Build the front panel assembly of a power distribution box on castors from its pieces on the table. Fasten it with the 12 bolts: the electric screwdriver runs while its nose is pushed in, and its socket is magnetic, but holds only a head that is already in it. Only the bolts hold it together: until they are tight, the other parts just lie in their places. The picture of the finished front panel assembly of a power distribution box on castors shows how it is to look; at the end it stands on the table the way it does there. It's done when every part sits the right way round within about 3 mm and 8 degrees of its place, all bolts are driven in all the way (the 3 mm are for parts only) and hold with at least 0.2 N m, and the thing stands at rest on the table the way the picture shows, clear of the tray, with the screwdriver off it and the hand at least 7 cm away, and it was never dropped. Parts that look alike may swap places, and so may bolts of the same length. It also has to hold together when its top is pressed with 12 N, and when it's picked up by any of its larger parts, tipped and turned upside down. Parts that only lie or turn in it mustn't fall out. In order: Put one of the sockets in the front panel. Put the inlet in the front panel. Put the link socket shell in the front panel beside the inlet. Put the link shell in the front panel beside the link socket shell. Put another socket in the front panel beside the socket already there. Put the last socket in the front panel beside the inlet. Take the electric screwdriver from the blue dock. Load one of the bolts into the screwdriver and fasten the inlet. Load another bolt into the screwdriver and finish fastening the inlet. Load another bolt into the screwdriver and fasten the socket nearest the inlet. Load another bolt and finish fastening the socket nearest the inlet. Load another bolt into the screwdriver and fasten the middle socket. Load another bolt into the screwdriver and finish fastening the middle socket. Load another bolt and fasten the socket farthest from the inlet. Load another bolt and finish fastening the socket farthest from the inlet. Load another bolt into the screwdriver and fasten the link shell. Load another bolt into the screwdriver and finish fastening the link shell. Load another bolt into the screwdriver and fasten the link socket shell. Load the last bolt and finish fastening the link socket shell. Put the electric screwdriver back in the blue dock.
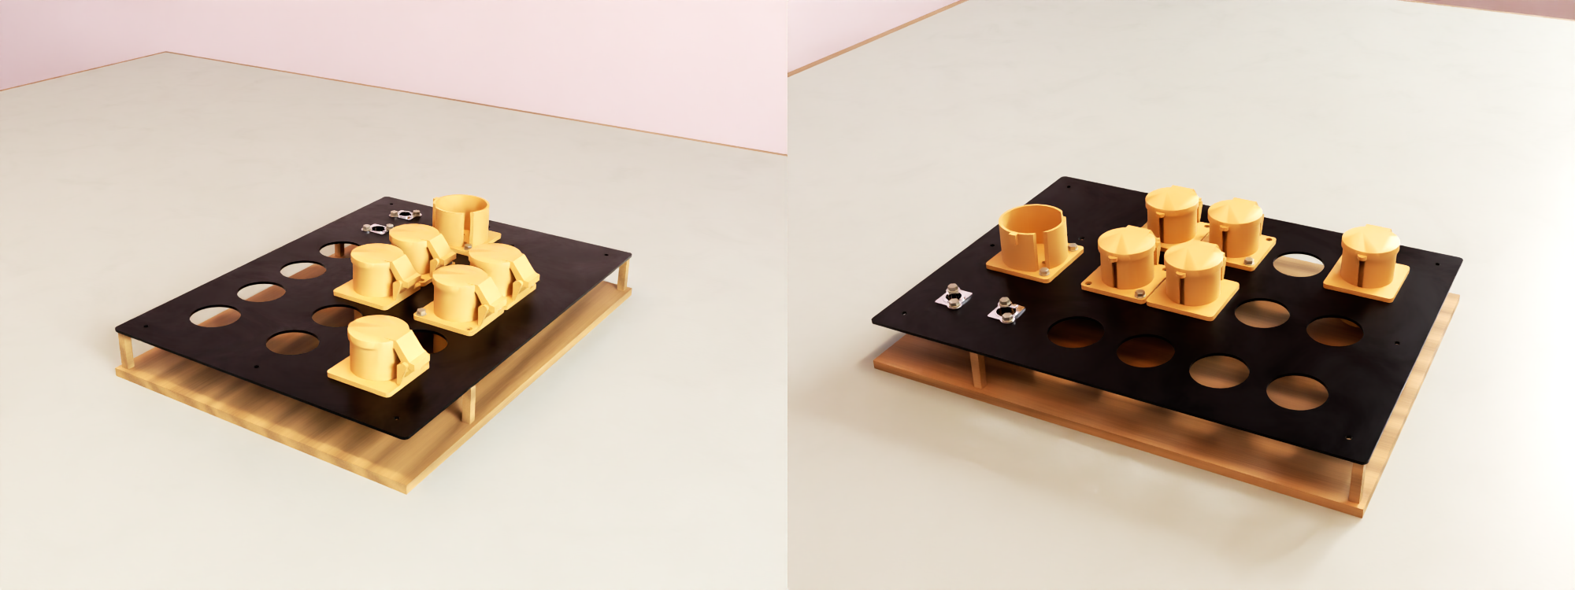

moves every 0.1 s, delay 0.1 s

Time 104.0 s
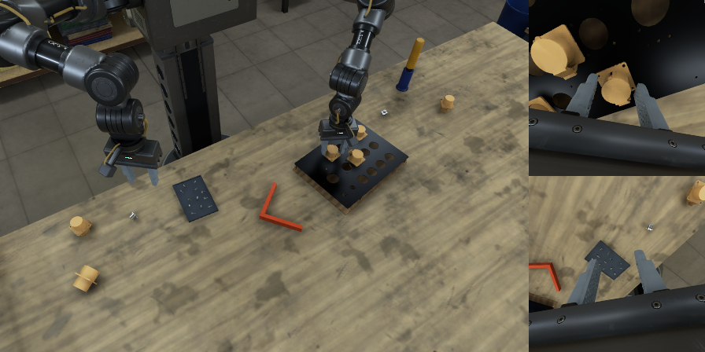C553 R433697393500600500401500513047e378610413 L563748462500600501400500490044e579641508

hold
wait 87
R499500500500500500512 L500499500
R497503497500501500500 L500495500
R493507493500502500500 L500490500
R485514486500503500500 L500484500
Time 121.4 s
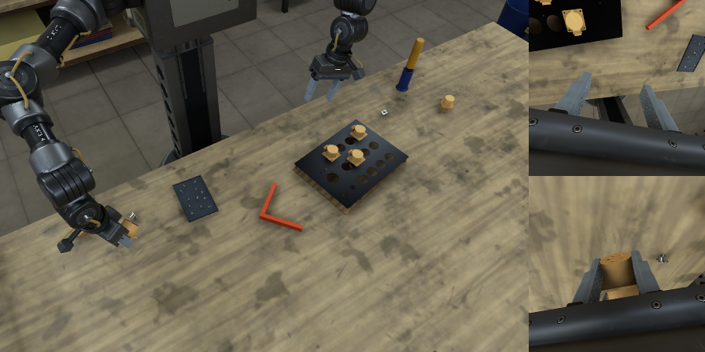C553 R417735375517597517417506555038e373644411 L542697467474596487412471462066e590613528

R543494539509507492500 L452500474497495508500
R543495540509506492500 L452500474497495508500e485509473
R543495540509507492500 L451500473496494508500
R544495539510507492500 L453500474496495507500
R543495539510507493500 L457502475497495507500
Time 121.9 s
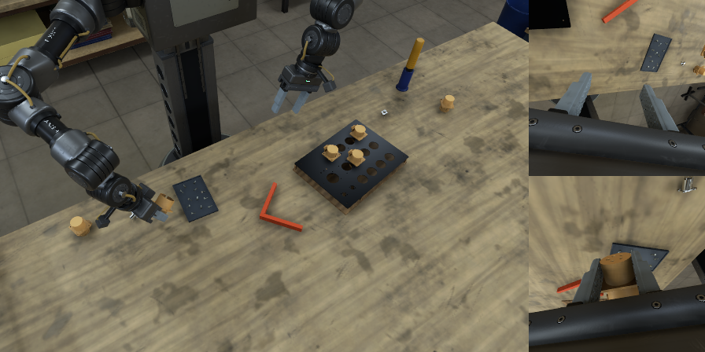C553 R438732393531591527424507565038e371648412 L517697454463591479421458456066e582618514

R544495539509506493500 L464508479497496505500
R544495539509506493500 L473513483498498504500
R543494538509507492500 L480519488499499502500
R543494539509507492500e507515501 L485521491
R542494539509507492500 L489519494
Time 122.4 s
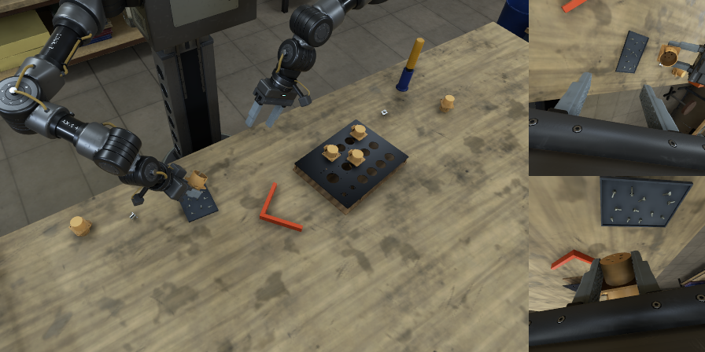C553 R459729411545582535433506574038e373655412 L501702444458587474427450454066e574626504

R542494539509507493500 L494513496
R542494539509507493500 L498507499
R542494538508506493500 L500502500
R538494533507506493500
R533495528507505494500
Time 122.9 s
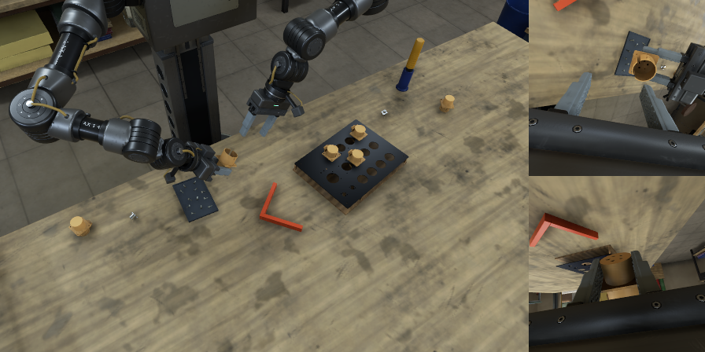C553 R480726430559571540442503581038e379664413 L497708443458587474427450454066e572631501

R523496520505504496500
R514498512503502497500
R506499505
hold
hold
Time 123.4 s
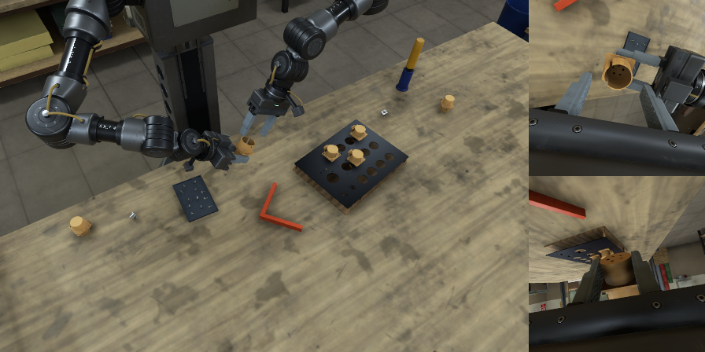C553 R491725438566563541447500585038e384670414 L498708443458587474427450454066e572631501

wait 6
L499502500
L497505499
L495509497e495503495
L493513496499500500500
L492514495
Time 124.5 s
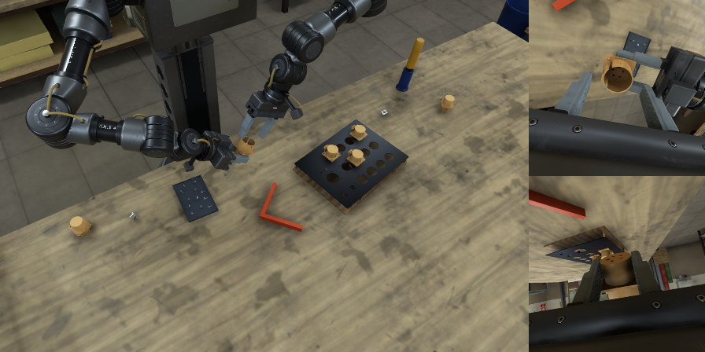C553 R491725438566563541447500585038e384670414 L496710442458587473427450454066e571632500

L493514496
L495510497
L496508498
L497505499
L498503499
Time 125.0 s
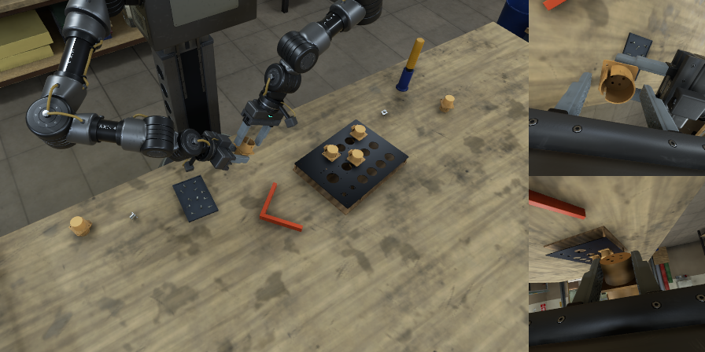C553 R491725438565563541447500585038e384670414 L493716440458586473427450454066e568636497

hold
hold
L500500500500500500460
L500500500500500500460
L500500500500500500460
L500500500500500500460
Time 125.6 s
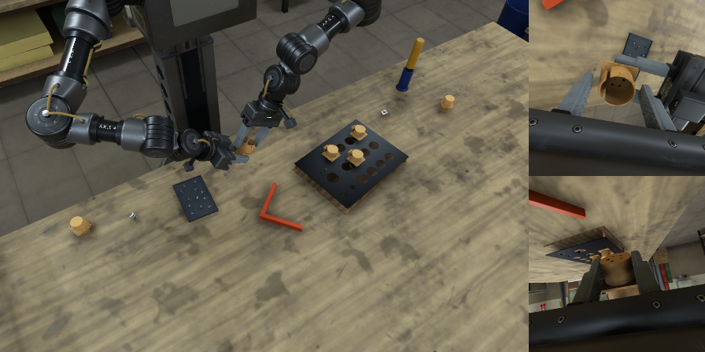C553 R491725438566563541447500585038e384670414 L493716440458586473427450454055e568637497

L500500500500500499460
L500500501500500499490
L500500501500500500490
L500500500500500500490
hold
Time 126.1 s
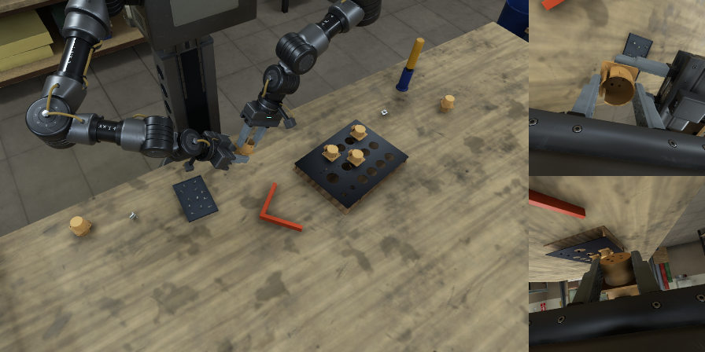C553 R491725439566563541447501585038e384670414 L493716440458586473427450454042e568637497

hold
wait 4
R500499501500500501500
hold
hold
hold
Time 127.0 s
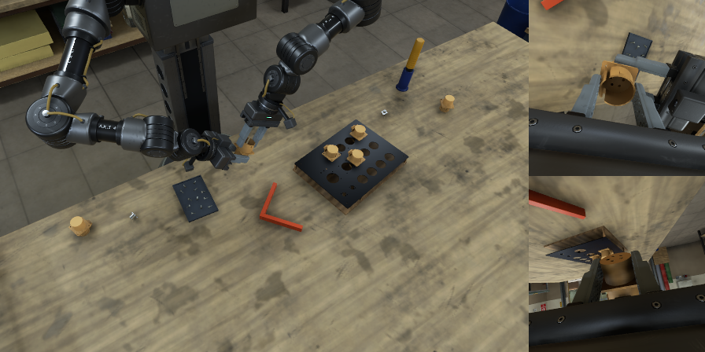C553 R491724438565564541447500585038e384670414 L493716440457586473427450454042e568637497

R500500500500500500515
hold
hold
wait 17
R499499500 L501498501
R496496498 L503494502
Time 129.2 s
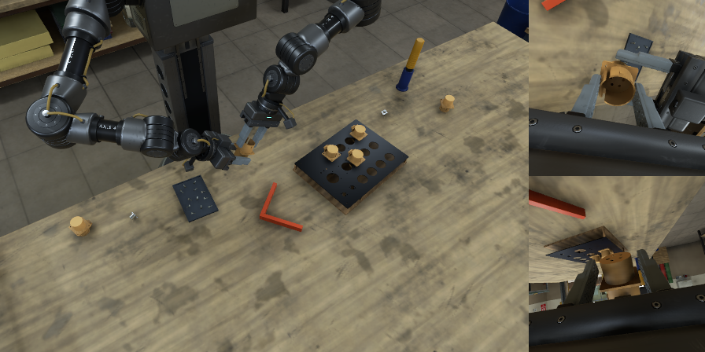C553 R491725438565564541447500585053e384670414 L493716440458587473427450454042e567637497

R492491494 L507489504
R485485490 L514485505501499499500
R480479487499500501500e482480496 L523487505502499497500
R477475485498499503500 L537497502504498493500
R476472482496498506500 L549507500505496490500e505486506
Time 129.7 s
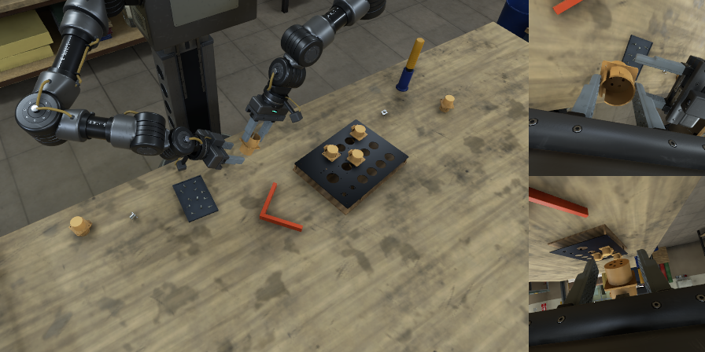C553 R486719435565564541447500585053e379666413 L498712441460588473426452453042e571632499

R474469479492497510500 L556512498506495488500
R472466476489497514500 L560514498506495487500
R470466475488496516500 L560514499506495487500
R469469473488496516500 L560512499506495487500
R466475472488496516500e505459497 L559512499506495487500
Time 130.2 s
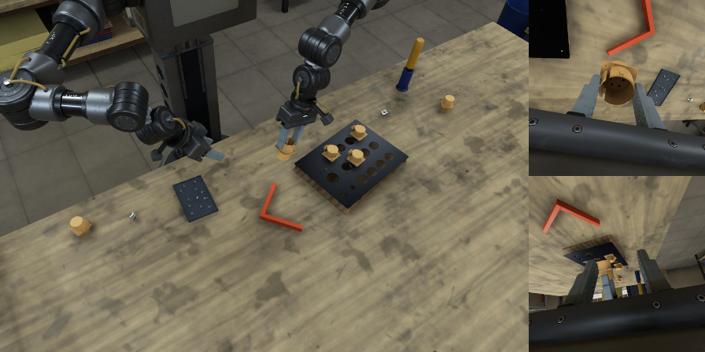C553 R472704425551579533443502582053e375647410 L525717440479596480423471444042e573627502

R463481469488496516500e504455499 L558513499506495487500
R459490466488496517500e502452502 L557514499505495487500
R457497464487496517500e501453504 L552516499505495488500
R456501463487497517500e502458506 L541522500504496491500
R457499462487496516500e504459506 L527523499502498494500
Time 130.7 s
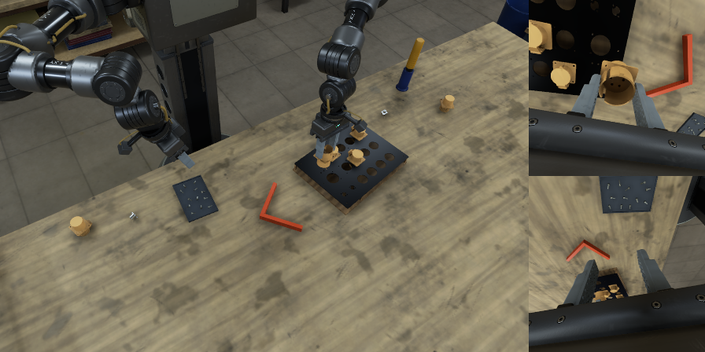C553 R453697410526595518437502578053e376626411 L553724440501599488424493435042e571628500

R459501465488496515500e506464506 L513529500501499497500
R465501470490497513500e507471506 L503528500
R474500478492498510500 L500524500500500499500
R484500486495499507500e505488503 L500515500
R493500494 L500507500
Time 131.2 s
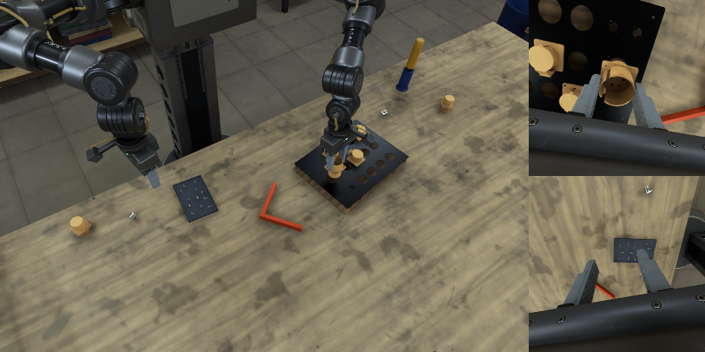C553 R435697394503600502433501574053e378611413 L561737439507599491425499434042e568636497

L500502500
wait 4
L500500500
hold
hold
hold
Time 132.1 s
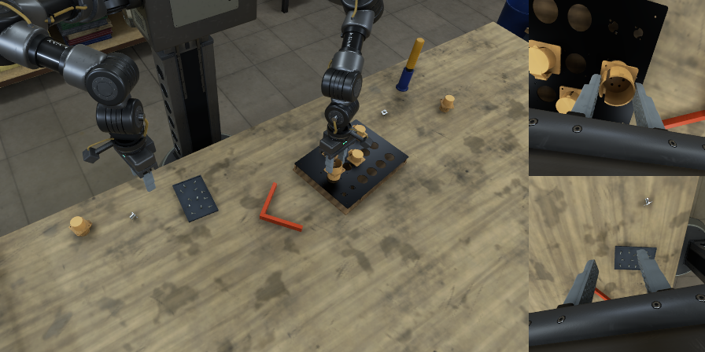C553 R433697393500600500433500574053e379610414 L561739439507599491425499434042e568638497

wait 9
L500500500
L500502500
L500504500
L499504500
L499504500500499499500
L499504500
L500504501
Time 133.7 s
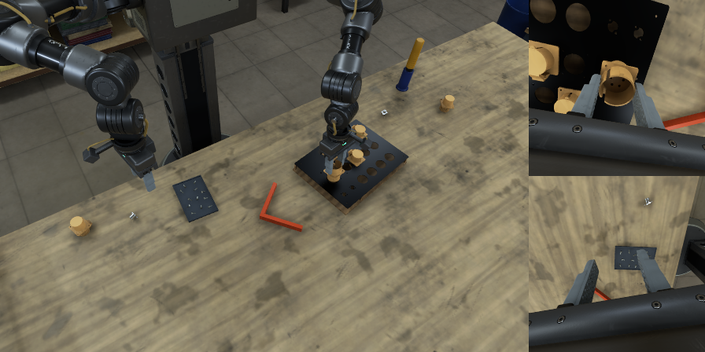C553 R433697393500600500433500574053e379610414 L561740439507599491426499433042e567639497

L500503501
L500502501
hold
L499501501
hold
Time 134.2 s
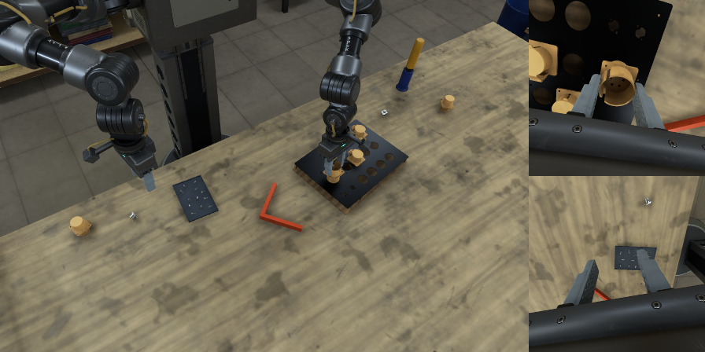C553 R433697393500600500433500574053e379610414 L561742439508599491426500433042e567640496

L499501501
hold
L499501501501500501500
L500501500503500503500
L501501500504500504500
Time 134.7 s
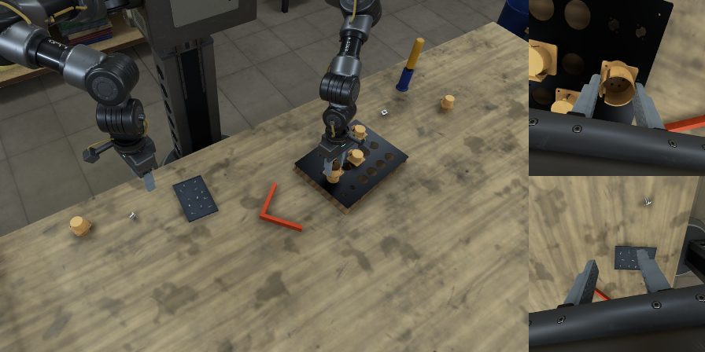C553 R433697393500600500433500574053e379610414 L560742439508599491426500433042e567640496

L501501499505500504500
L501502499505500504500
L502502499505500504500
L501501499503500503500
hold
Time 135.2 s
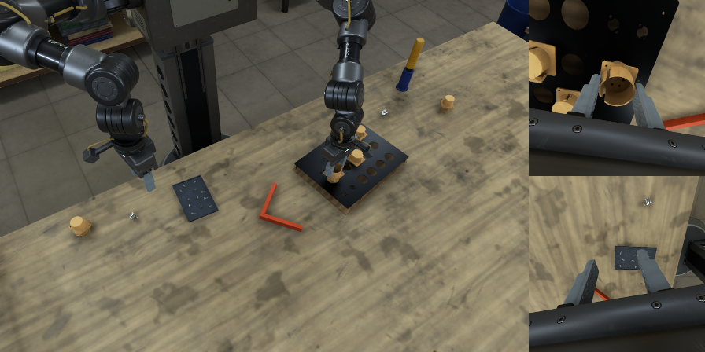C553 R433697393500600500433500574053e379610414 L561743438500600499426500433042e563643493

hold
hold
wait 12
L500502500
L501505500
L500508500
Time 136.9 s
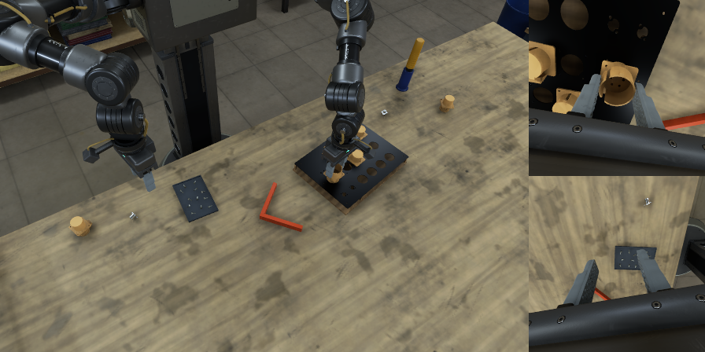C553 R433697393500600500433500574053e379610414 L561743438500600500426500433042e562643493

L500509500
L500509500
L500509500
L500507500
L500505500
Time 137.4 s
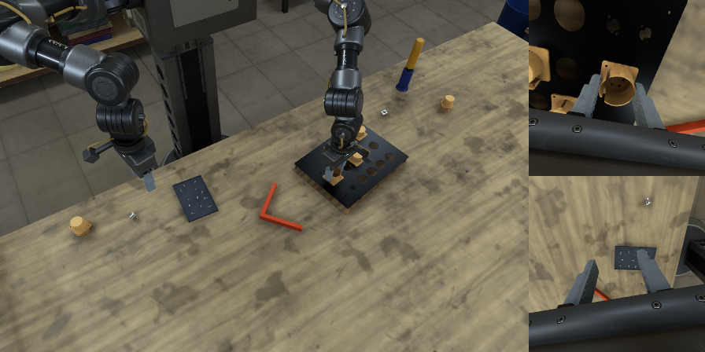C553 R433697393500600500433500574053e379610414 L561748438500600500426500433042e561647492

hold
L500502500500500500500
hold
hold
hold
hold
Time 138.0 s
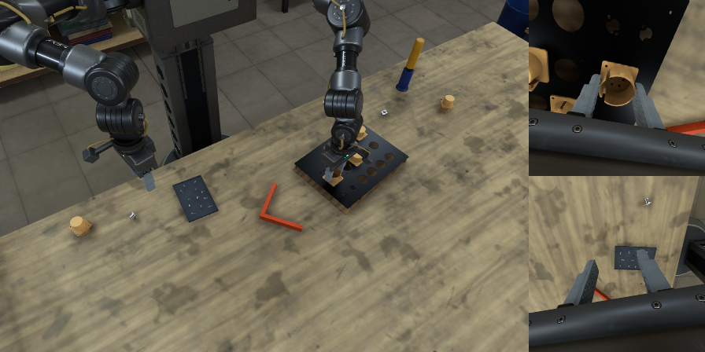C553 R433697393500600500433500574053e379610414 L561748438500600500426500433042e560647492

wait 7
L500501500500500500514
L500502500500500500510
hold
L500500500
hold
hold
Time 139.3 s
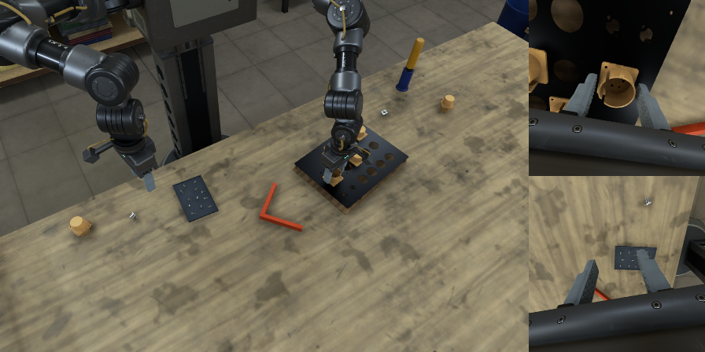C553 R433697393500600500433500574053e379610414 L561749438500600500426500433052e560648492

hold
hold
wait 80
L500497500
L500493500
L500487500
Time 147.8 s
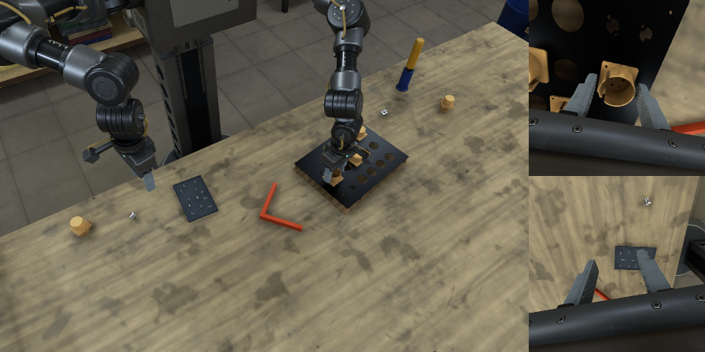C553 R433697393500600500433500574053e379610414 L561748438500600500426500433052e560647492

L500481500
L501473501
L502465504
L508465513500502500482
L519475528500504500500
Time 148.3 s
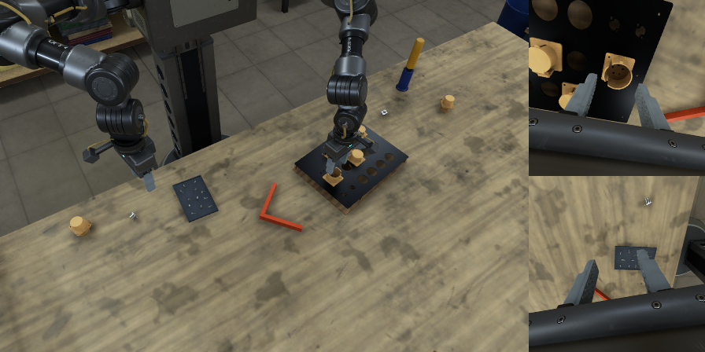C553 R433697393500600500433500574053e379610414 L562736439500600500426500433052e564639494

L528489540500506500500
L532500546500507501500
L533505547501507501500
L532506547501507500500
L532505547500507500500
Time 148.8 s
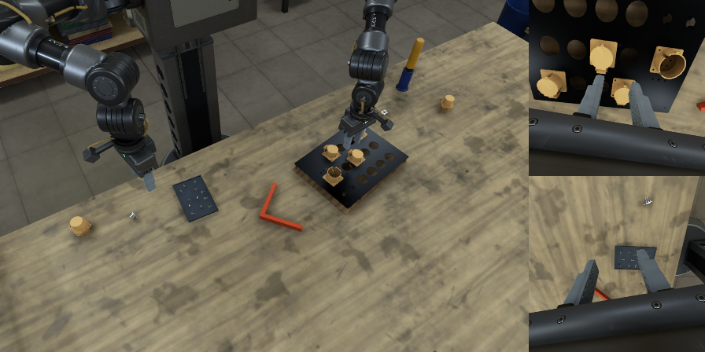C553 R433697393500600500433500574053e379610414 L576733459500600500419500441034e581632510

L531505548500507500500
L532505548500507500500
L533505548500507500500e524506547
L533506548500507500500
L533506548501507500500
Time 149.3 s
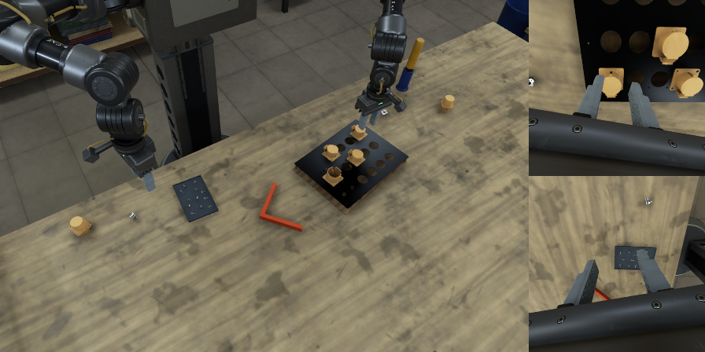C553 R433696393500600500433500574053e379609414 L592735482500600499412500452034e595632531

L532506547501507500500e514509546
L532504547500507500500
L532505548500507500500
L533503547500507500500
L530508543500506500500e505509538
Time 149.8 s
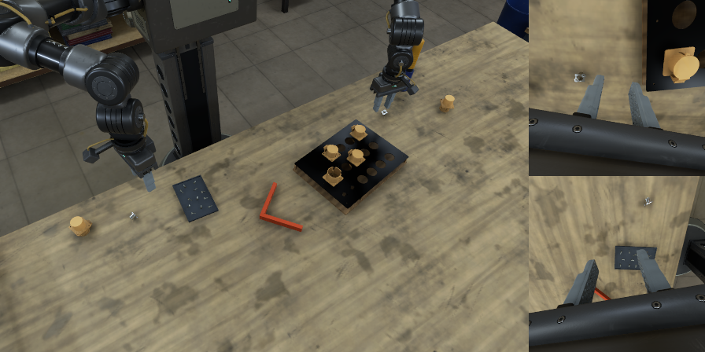C553 R433696393500600500433500574053e378610414 L609738505500600500407500463034e602635555

L525513536500505500500
L517520525500504500500
L508526513
L503526505
L501521502
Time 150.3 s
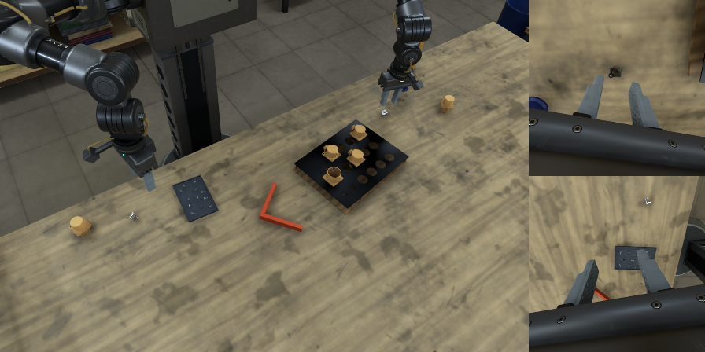C553 R433697393500600500433500574053e379610414 L618747519499600500405499470034e604640567

L500513501
L499506500
hold
hold
L500500500
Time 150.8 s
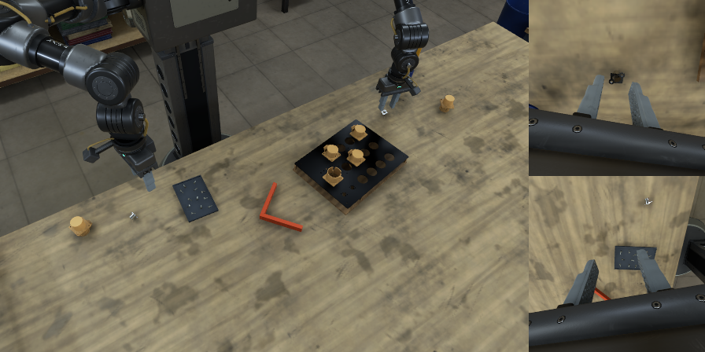C553 R433697393500600500433500574053e379610414 L618751519500600500405500469034e604644565

hold
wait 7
L500503500
L499507501
L499511501
L499513501
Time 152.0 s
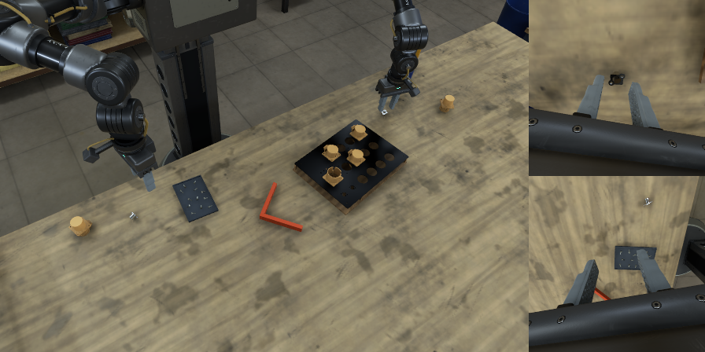C553 R433697393500600500433500574053e379610414 L618753519500600500405499469034e604645565

L500512500
L500509501
L500505500
hold
L500501500
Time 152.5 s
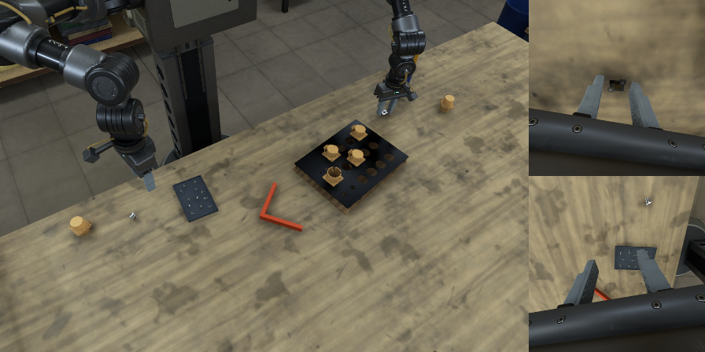C553 R433697393500600500433500574053e379610414 L618758519500600500405499469034e603648564

L500501500500500500466
hold
hold
hold
hold
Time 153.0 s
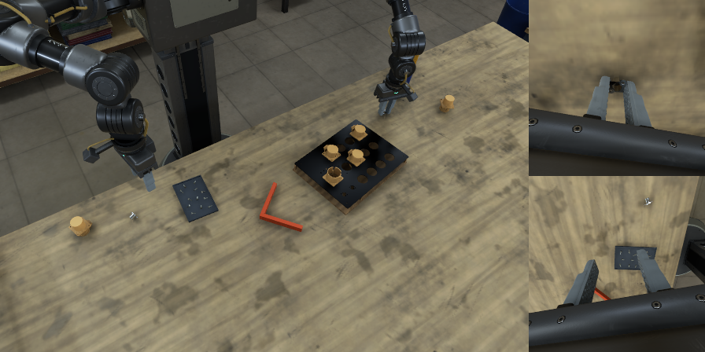C553 R433697393500600500433500574053e379610414 L618758519500600499405499469020e603648563

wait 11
L500498501
L500493501
L500485500
L500473500
L499465499
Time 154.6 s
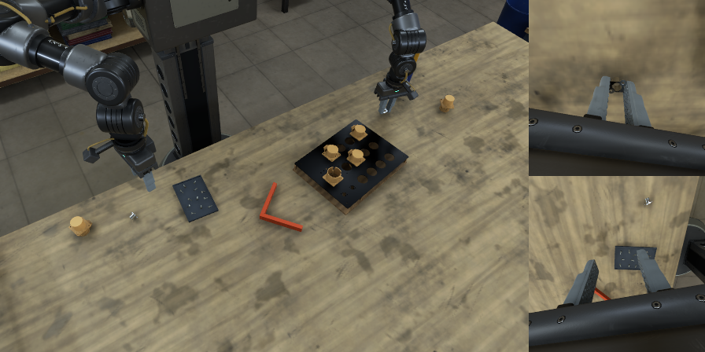C553 R433697393500600500433500574053e379610414 L618756519500600499405499469020e603646565

L497461497
L493459493
L488457487501501500500e500476498
L483457482501502500500
L479457477501503500500
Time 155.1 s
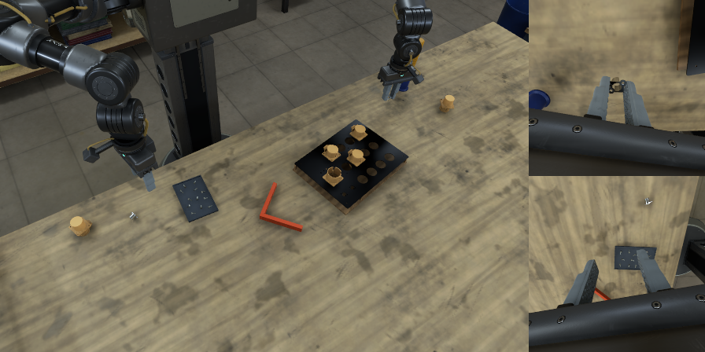C553 R433697393500600500433500574053e379609414 L616737517500600499405500470020e604636569

L476458477501503500500
L474456475500503500500
R500499500 L474457476500503501500e495475483
L474456474500503501500e493467479
L476457475501503501500
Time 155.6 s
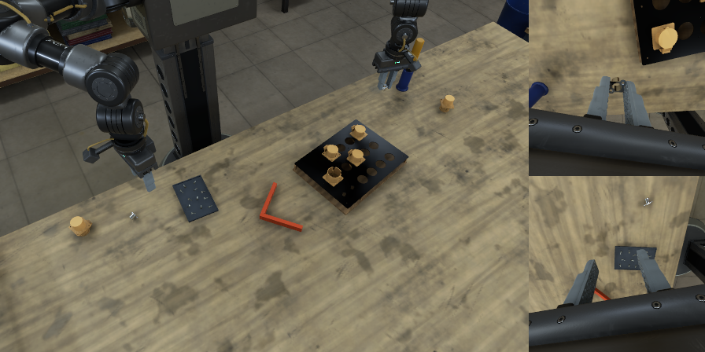C553 R433697393500600500433500574053e379609413 L604715505500600499403500474020e603625563

L478461476500503500500e491470479
L482471482e491474483
L488479488500501500500
L493487493e494485492
L497495497
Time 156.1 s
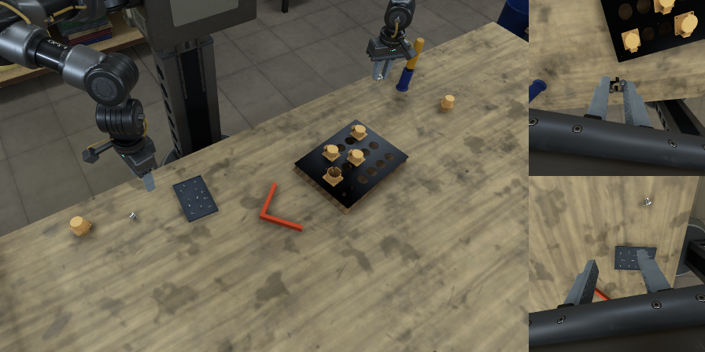C553 R433696393500600500433500574053e379609414 L594698495500600500402500478020e599611554

hold
hold
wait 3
R498500500 L500500499500501500500 B500500497
R495500500 L498500496 B500500490
R489500501500502500500 L496500490500502500500 B499500482
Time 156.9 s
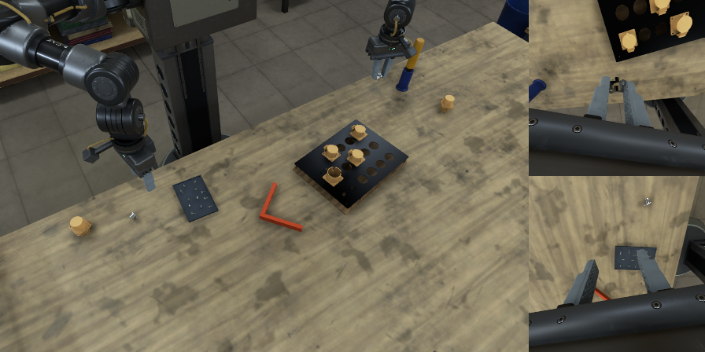C553 R433696393500600500433500574053e378609414 L593697494500600500402500479020e598609552

R483500501500503500500 L493499485500503500500 B499500475
R479500501500504500500 L491499483500504500500 B499500469
R480500502500503500500 L491499483500503500500 B499500462
R481500504500503500500 L491500483500503500500 B499500455
R482500505500503500500 L491500484500503500500 B499500450
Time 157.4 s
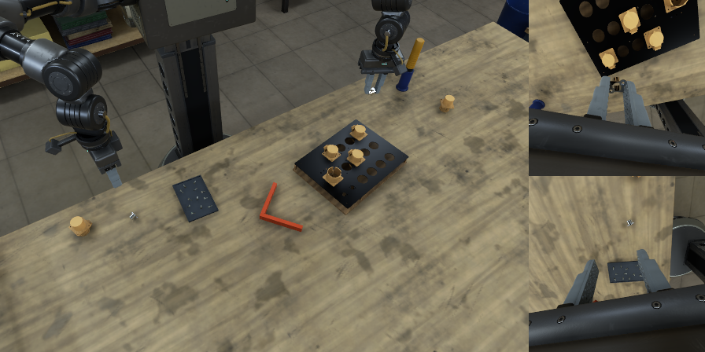C553 R410696396500600500444500583053e359610423 L583697474500600500400500493020e594609532

R483500505500503500500 L490499485500503500500 B498500444
R483500505500503500500 L490499486500503500500 B498500438
R483500506500503500500 L489499487499503499500 B498500432
R485500507500503500500 L489499489500503499500 B498500429
R488500507500503500500 L490500491500503500500 B498500424
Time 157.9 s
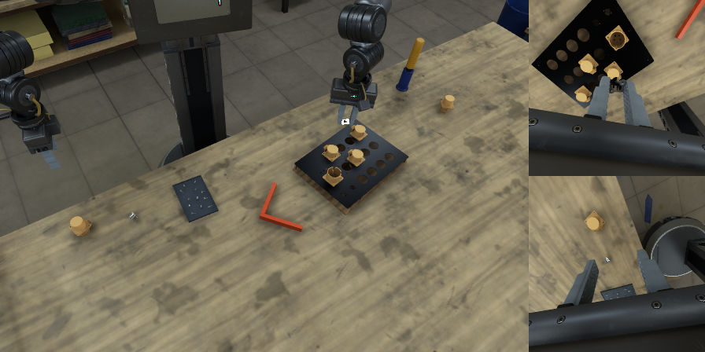C553 R370697412500600500467500594053e326612450 L558697442500600500402500519020e582609495

R490499507500502500500 L491500492 B498500421
R491500507500502500500 L492500494500502500500 B497500418
R493500506 L492499495 B497500416
R494500506500502500500 L493499497499502500500 B497500414
R495499506 L494500498 B498500412
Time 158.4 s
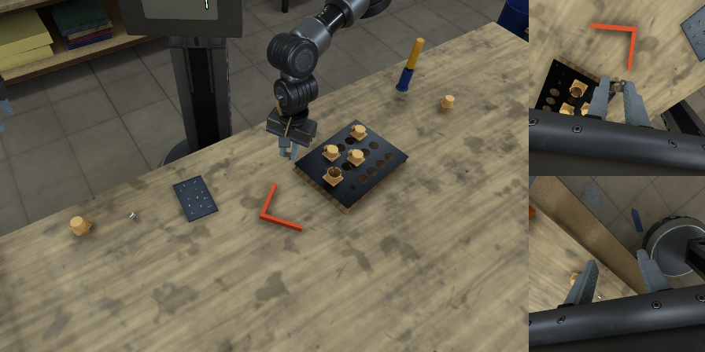C553 R329697444500600500499500600053e298614494 L516697412500600501413500549020e554609456

L496500499 B498500413
R499499502 L498500499 B497500412
R500500502 L499500499 B497500411
B497500413
R500500501 L501499501 B498500414
